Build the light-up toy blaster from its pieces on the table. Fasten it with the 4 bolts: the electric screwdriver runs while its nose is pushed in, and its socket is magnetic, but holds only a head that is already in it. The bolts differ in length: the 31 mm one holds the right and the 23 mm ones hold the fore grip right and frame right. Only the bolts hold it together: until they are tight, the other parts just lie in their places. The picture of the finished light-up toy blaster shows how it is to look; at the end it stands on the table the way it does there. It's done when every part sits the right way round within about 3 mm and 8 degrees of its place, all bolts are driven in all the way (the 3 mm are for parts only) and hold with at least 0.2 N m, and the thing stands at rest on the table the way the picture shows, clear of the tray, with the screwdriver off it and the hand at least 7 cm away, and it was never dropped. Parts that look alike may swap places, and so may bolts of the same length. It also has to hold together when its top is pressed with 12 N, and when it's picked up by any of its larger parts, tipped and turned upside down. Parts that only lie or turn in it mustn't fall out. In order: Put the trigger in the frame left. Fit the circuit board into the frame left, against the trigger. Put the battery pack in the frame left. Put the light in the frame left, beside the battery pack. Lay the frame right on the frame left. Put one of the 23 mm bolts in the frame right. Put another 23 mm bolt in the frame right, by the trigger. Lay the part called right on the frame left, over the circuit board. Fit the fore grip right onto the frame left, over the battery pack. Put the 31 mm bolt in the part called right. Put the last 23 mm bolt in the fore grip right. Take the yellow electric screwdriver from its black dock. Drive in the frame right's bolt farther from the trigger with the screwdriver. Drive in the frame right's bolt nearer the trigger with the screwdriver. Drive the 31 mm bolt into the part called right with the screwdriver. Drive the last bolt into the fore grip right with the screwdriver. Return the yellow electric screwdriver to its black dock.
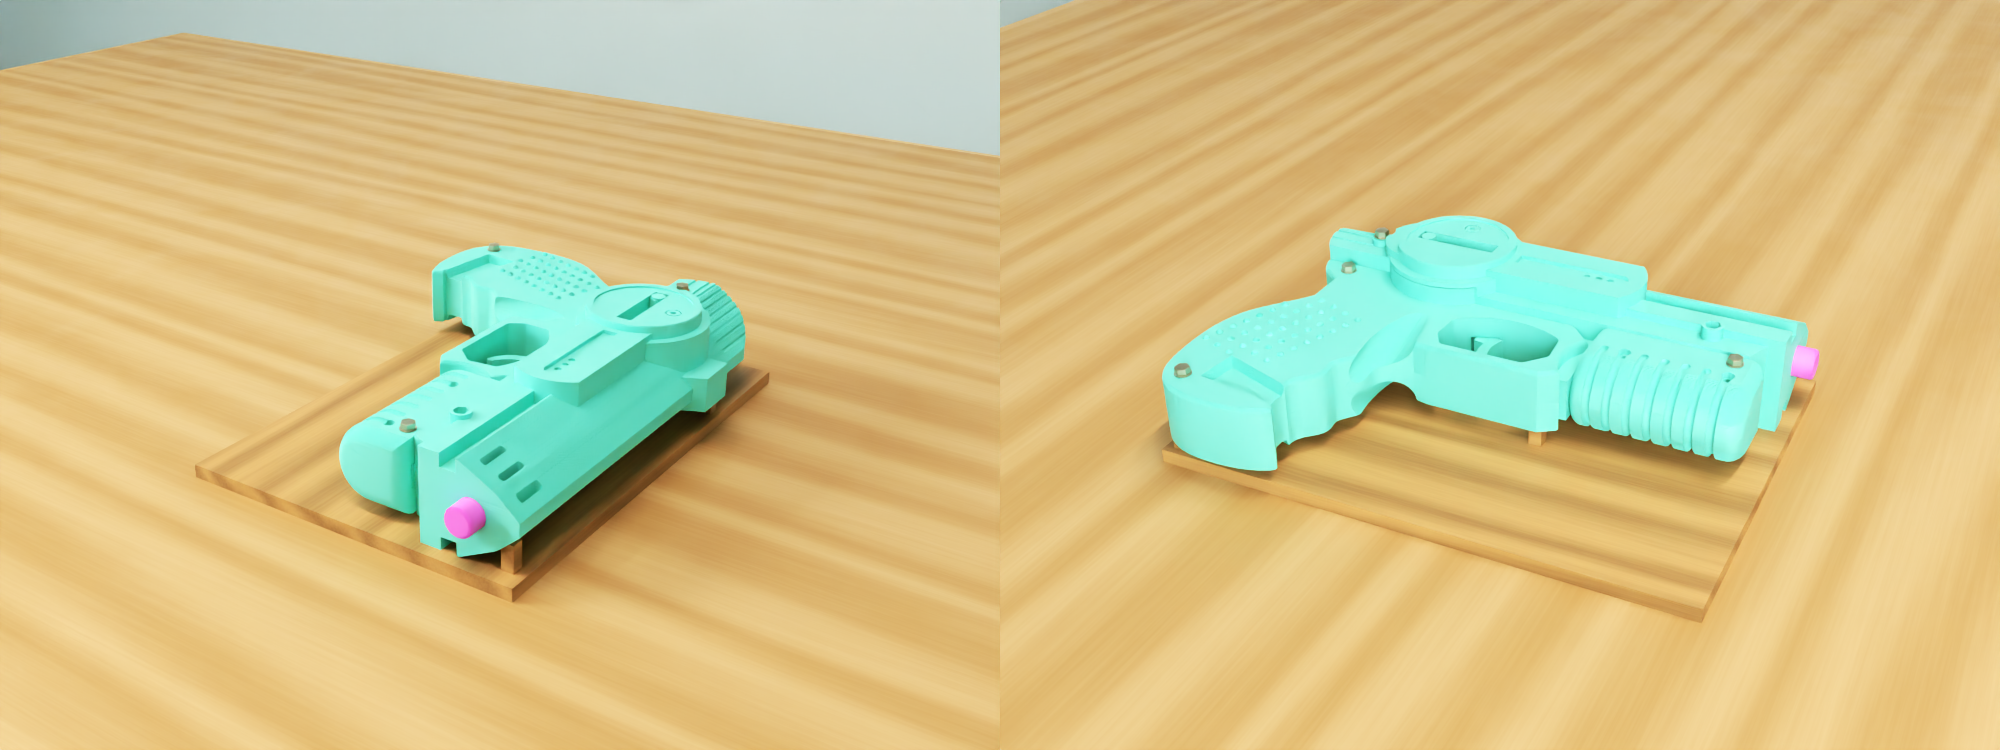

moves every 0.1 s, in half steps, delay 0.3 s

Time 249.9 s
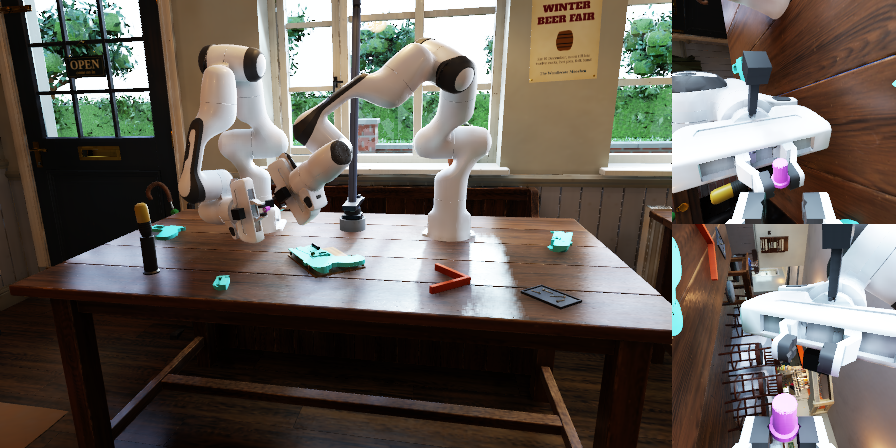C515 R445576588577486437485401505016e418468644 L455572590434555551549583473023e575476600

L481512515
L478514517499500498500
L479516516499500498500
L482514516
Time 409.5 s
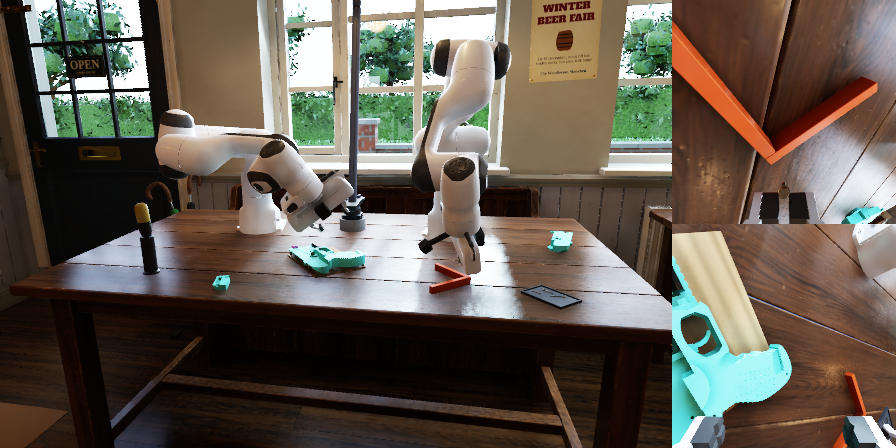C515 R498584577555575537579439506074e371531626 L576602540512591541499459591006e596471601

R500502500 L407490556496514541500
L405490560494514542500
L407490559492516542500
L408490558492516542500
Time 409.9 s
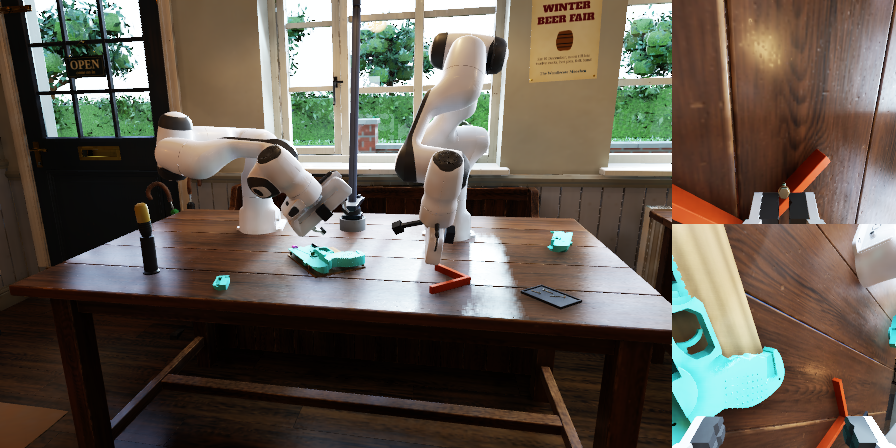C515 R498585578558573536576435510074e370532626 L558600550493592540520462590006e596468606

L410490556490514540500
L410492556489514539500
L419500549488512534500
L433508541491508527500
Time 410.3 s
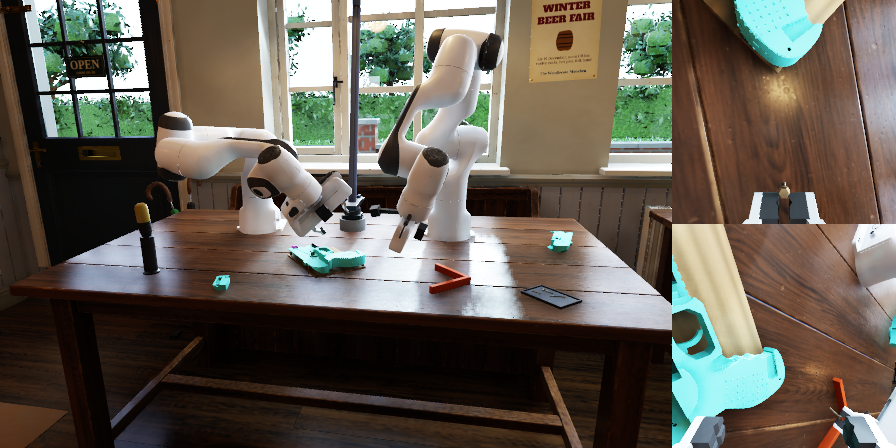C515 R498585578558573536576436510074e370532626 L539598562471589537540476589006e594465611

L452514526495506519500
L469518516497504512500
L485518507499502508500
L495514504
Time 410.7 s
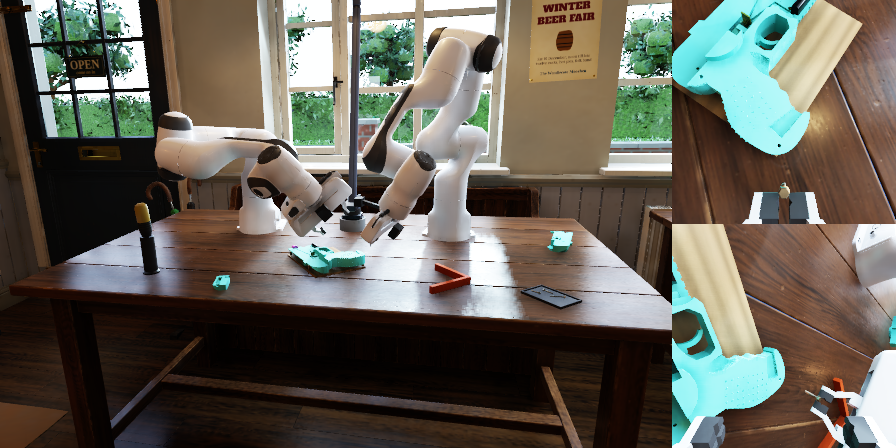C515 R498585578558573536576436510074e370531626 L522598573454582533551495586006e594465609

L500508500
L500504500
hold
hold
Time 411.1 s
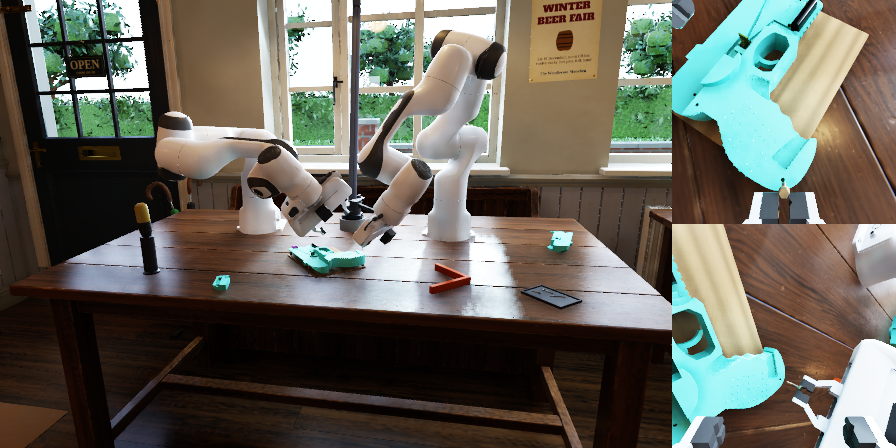C515 R498585578558574536576436510074e370531626 L518601575449580533553499585006e595469603

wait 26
L500502500
L500506500
L500510500502500499500
L500510500
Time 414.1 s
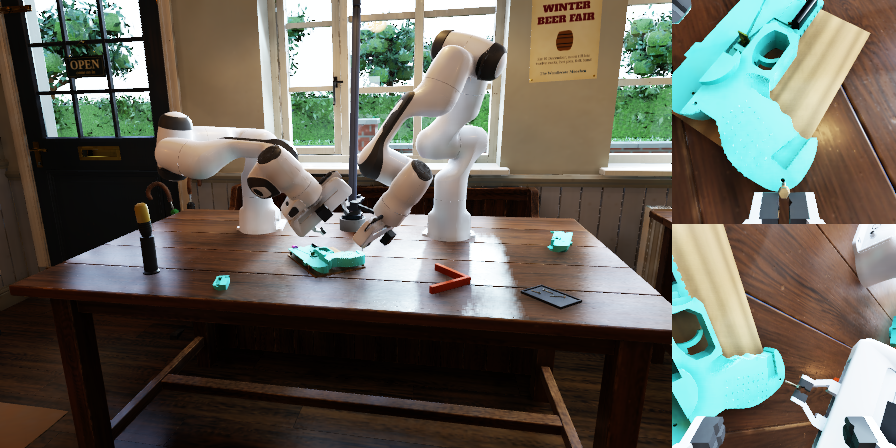C515 R498585578558573536576436510074e370531626 L518602575449580533553499585006e595469603

L497510500
L497508500
L500508500
hold
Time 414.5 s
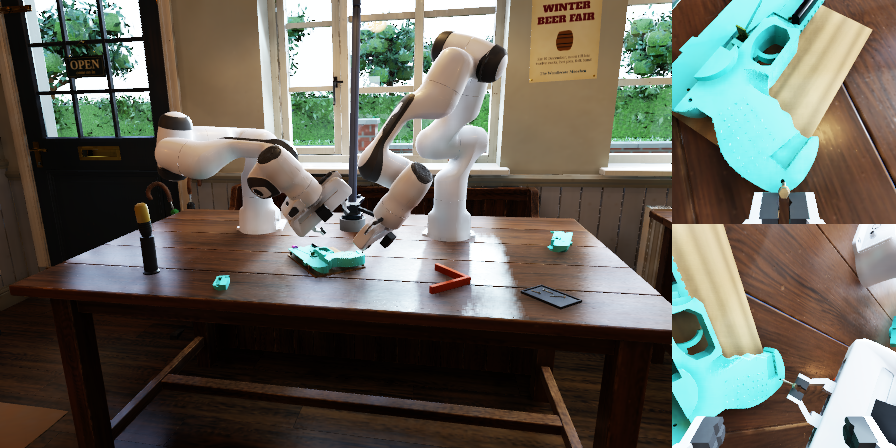C515 R498585578558573536576436510074e370531626 L518604575450580533553498585006e595471601

hold
hold
L500502500
hold
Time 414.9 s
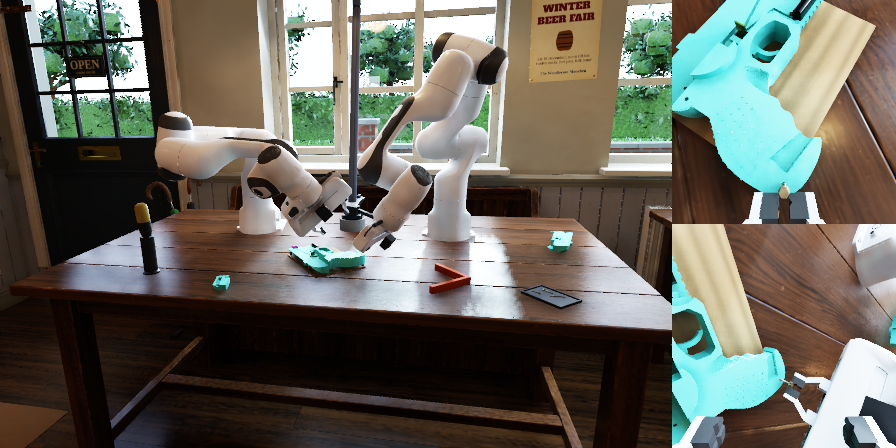C515 R498585578558573536576436510074e370531626 L518605575450580533553498585006e595472600

L500500500
hold
hold
hold
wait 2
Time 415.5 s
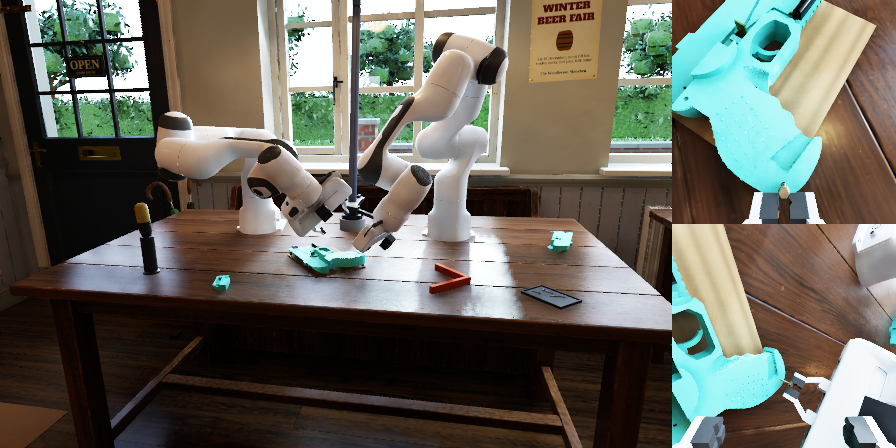C515 R498585578558573536576436510074e370531626 L518605575450580533553498585006e595472600

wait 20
L500502500
L500504500
L500506500
L500508500
L499510498
L500510497
L499508498
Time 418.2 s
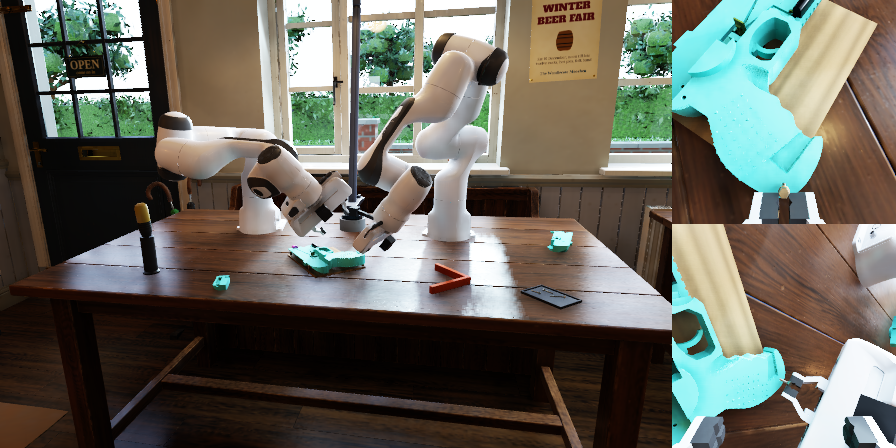C515 R498585578558573536576436510074e370531626 L518606575450580533553498585006e595473599

L500506500499500498515
L500502500499500498505
hold
hold
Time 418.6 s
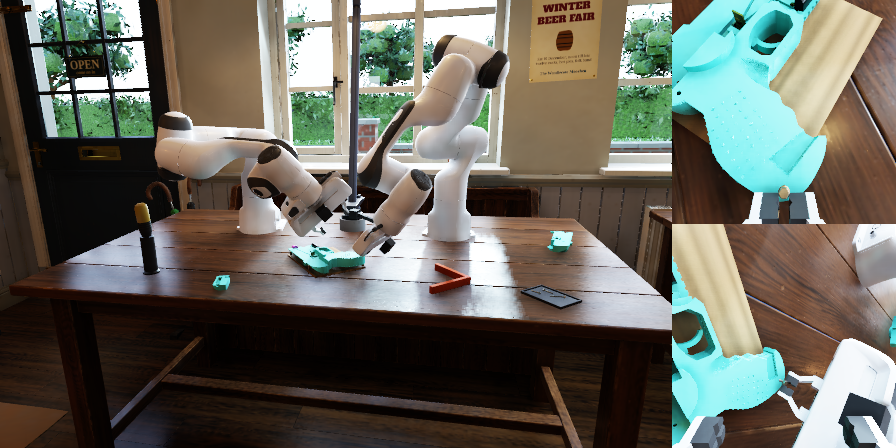C515 R498585578558573536576436510074e370531626 L518608574450580533553498585010e595474597

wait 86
L502498499
L502494499
L505486496
L508478497
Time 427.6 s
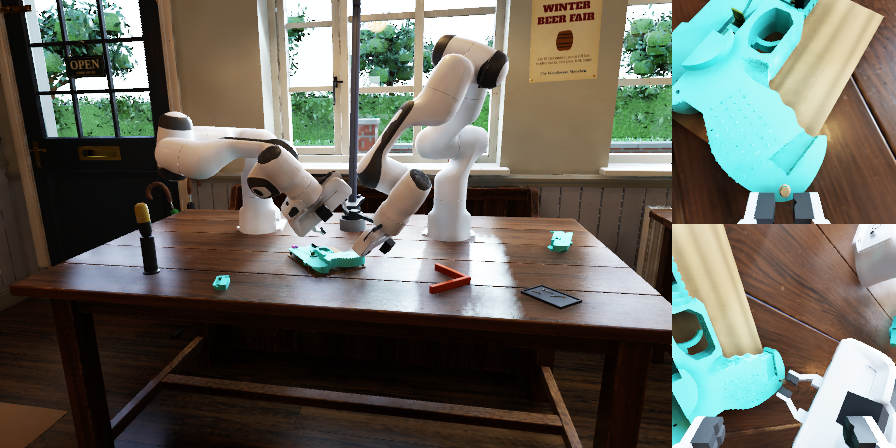C515 R498585578558573536576436510074e370531626 L518608574450580533553498585011e595474597

L511468491502498499500
L513464487505494496500
L521468479510488493500
L530476470514482489500
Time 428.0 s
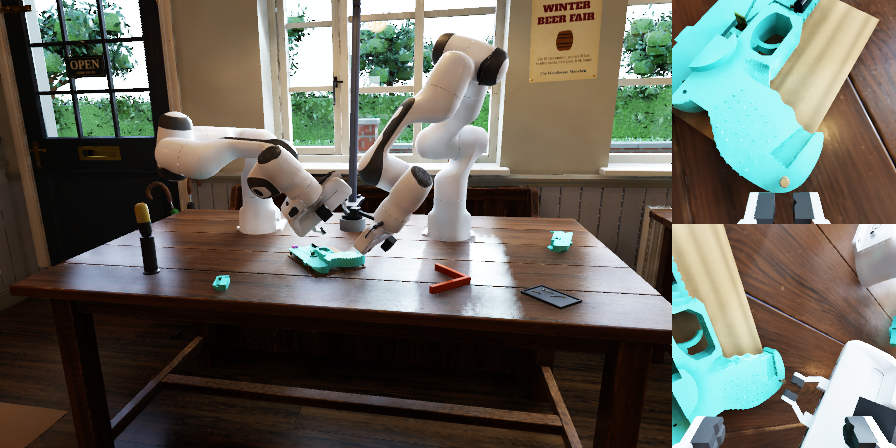C515 R498585578558573536576436510074e370532626 L519605574450580533553498585011e595470602

L538488458521472484500
L542500453524466479500
L548508448527462477500
L551508445529462475500
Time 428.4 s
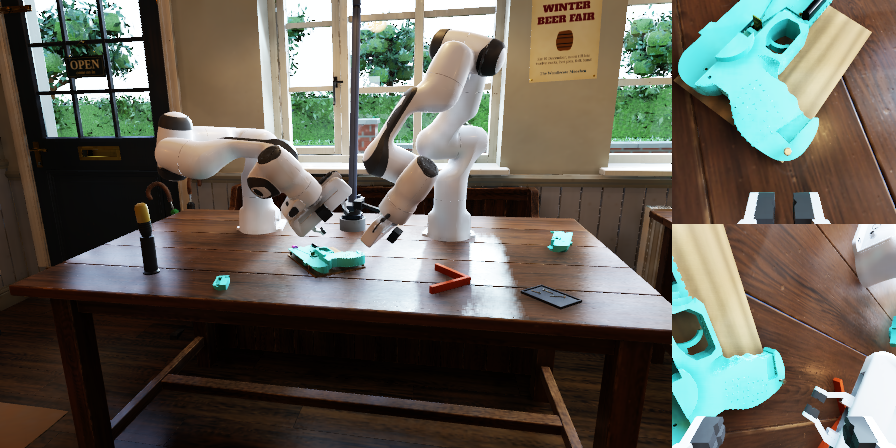C515 R498585578558573536576436510074e370532626 L523599570452581534545490589011e595467607

L553510444528462474500
L553510447526462475500
L555512450526460475500
L561510451526460475500
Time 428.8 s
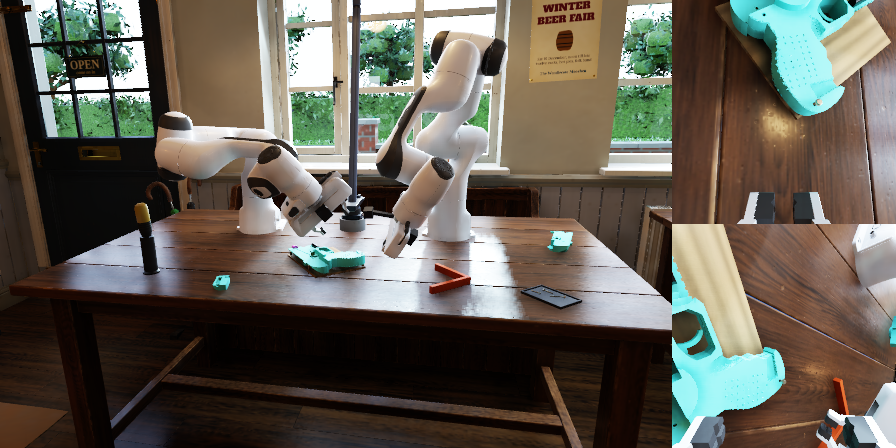C515 R498585578558574536576436510074e370531626 L534600557456581538513464592011e596469603

L562508453528462474500
L566508455527462472500
L566508457527462472500
L568508458525462473500
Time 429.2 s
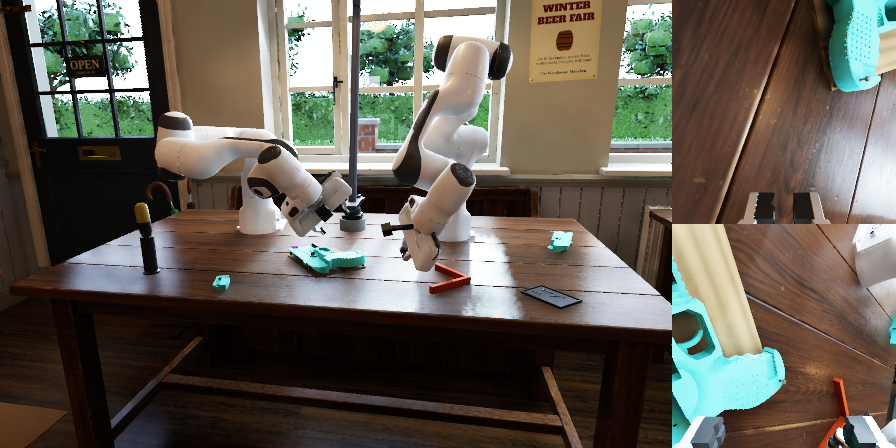C515 R498585578558574536576436510074e370531626 L545602548459581541482448584011e598472600

L570508459525462473500
L572508462527462472500
L573508464527462472500
L579508465527462472500
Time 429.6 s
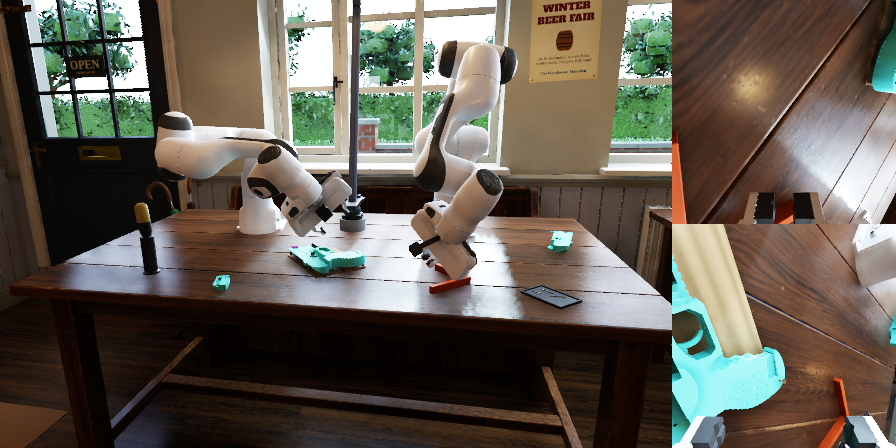C515 R498585578558574536576436510074e370531626 L559603539463580546450440563011e600476595

L581510468527462472500
L584512471527462472500
L583510474528464471500
L585508476528464471500
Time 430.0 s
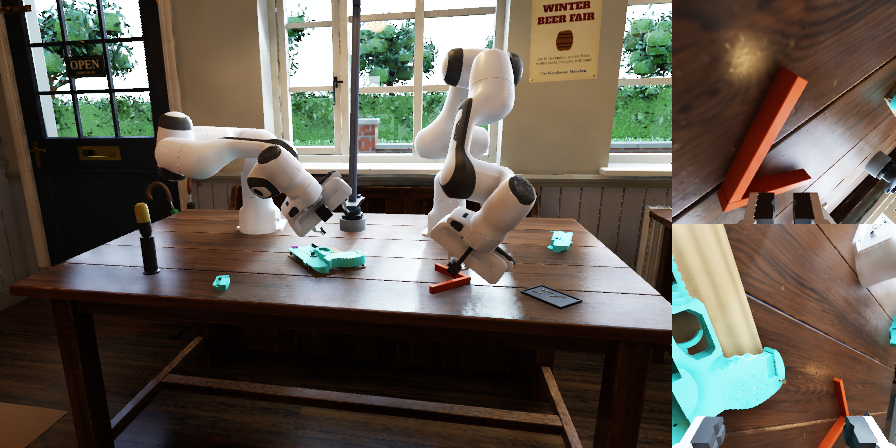C515 R498585578558574536576436510074e370531626 L575605531465578551424444532011e602481590

L586506474528464471500
L587506476528464471500
L589508482528466471500
L587510486528468471500
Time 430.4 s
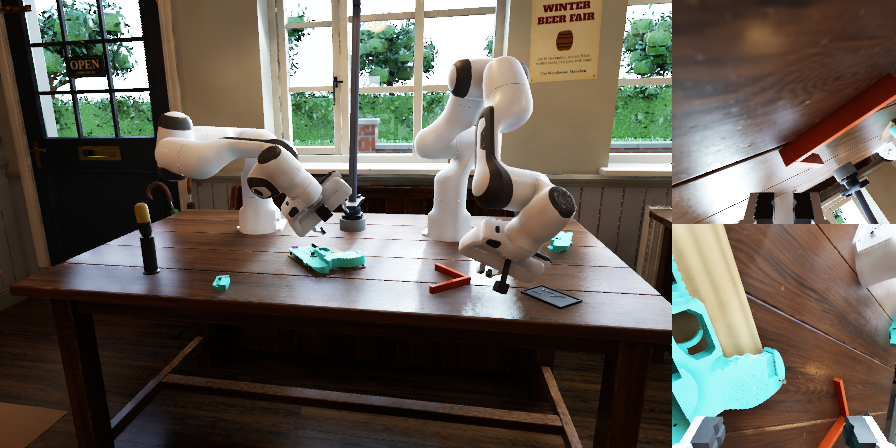C515 R498585578558574536576436510074e370531626 L593607525466575557409459498011e606488585

L580510486525470473500
L566508487520476480500
L547506492513484485500
L530504497510490490500
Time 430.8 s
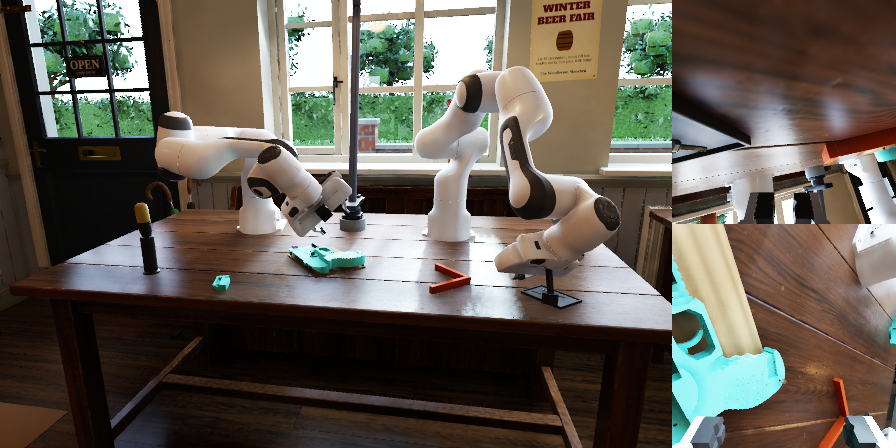C515 R498585578558574536576436510074e370531626 L612608521465570563407484467011e610497580

hold
L506500501502498499500
hold
hold
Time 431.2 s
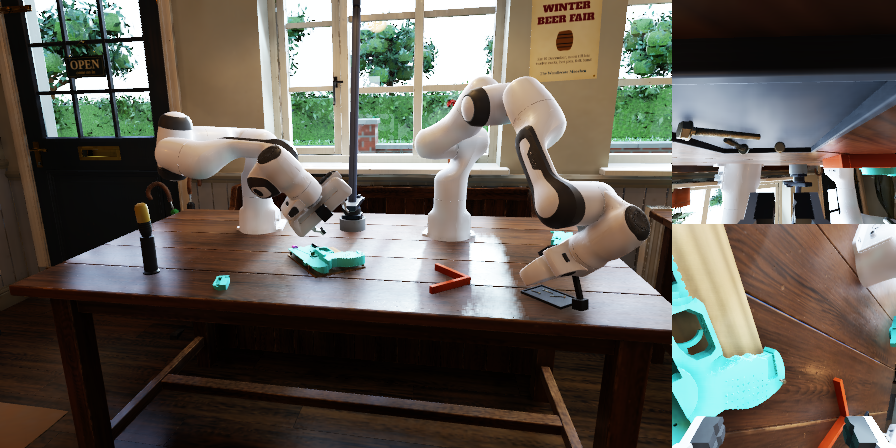C515 R498585578558574536576436510074e370531626 L622610519465567566412500453011e613504577

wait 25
L499504498
L499508498
L497514500498498501500
L497518500
